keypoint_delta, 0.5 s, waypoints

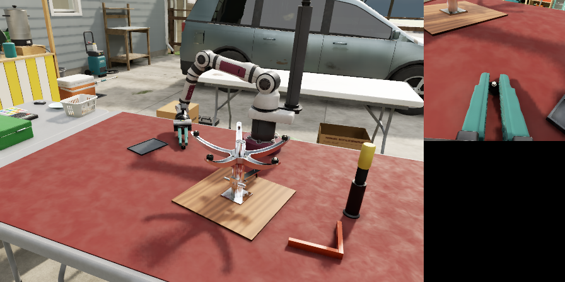R -107 532 1188, 11 32 -94, -99 3 -10, 13. Camera 557, 1 40 92, 100 -3 0

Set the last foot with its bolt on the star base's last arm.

R493474496528515513497512502
